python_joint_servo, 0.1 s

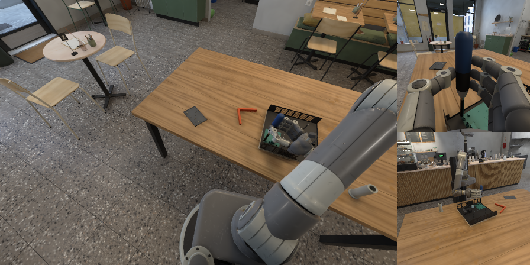R joints 34 48 -16 121 44 128 -123, 529 -113 174, 66 75 0, 75 -66 -3, 26, tips 0 -26 176, 30 22 177, 0 22 178, -30 23 178. Torso joints 690. Base. Head 12 56. Camera 9 171 787, 55 12 -83, 21 -98 0
arm.servo_j([0.585, 0.846, -0.278, 2.115, 0.769, 2.232, -2.141])
arm.gripper.move(0.026)
arm.move_thumb(0.000, -0.026, 0.176)
arm.move_index(0.030, 0.022, 0.177)
arm.move_middle(0.000, 0.022, 0.178)
arm.move_ring(-0.030, 0.023, 0.178)
torso.move(0.690)
base.move(0.000, 0.000, 0.000)
head.move(0.209, 0.977)

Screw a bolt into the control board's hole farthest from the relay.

arm.servo_j([0.584, 0.845, -0.279, 2.115, 0.769, 2.231, -2.140])
arm.gripper.move(0.011)
arm.move_thumb(0.000, -0.003, 0.167)
arm.move_index(0.030, 0.010, 0.173)
arm.move_middle(0.000, 0.009, 0.173)
arm.move_ring(-0.030, 0.009, 0.173)
